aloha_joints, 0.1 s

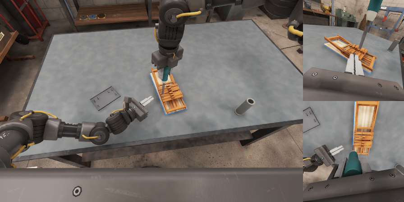R joints 108 5 -114 91 -67 17 -37, 535 -59 234, 1 0 -100, 53 -85 0, 35. L joints 43 29 -105 101 41 -19 -136, 505 3 82, 70 -70 -18, -71 -71 0, 2. Torso joints 762. Base. Head 0 58. Camera 120 -1 683, 53 0 -85, 0 -100 0
[0.746, 0.507, -1.841, 1.763, 0.712, -0.339, -2.378, 0.02, 1.884, 0.093, -1.991, 1.589, -1.171, 0.293, -0.642, 0.31, 0.762, 0.000, 0.000, 0.000, -0.002, 1.012]

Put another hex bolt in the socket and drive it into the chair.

[0.746, 0.508, -1.841, 1.763, 0.711, -0.338, -2.378, 0.00, 1.932, 0.042, -1.935, 1.590, -1.213, 0.344, -0.571, 0.00, 0.762, 0.000, 0.000, 0.000, -0.002, 1.013]
